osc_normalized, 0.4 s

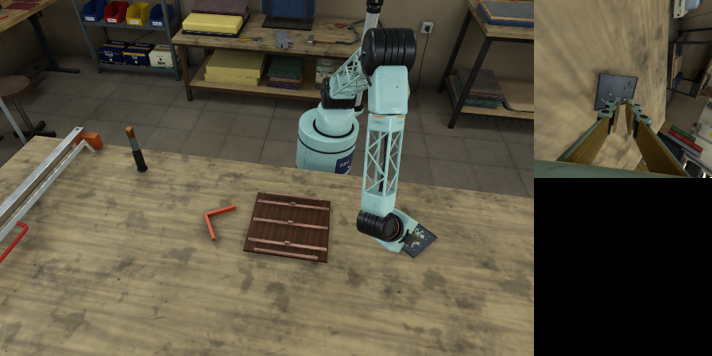R 655 -228 67, 14 72 -68, -6 70 71, 14. Base. Camera 912 -1122 1120, -56 45 -70, 63 78 0

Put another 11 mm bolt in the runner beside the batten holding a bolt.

[-0.009, 0.040, -0.010, 0.158, 0.248, -0.346, 0.84, 0.000, 0.000, 0.000]
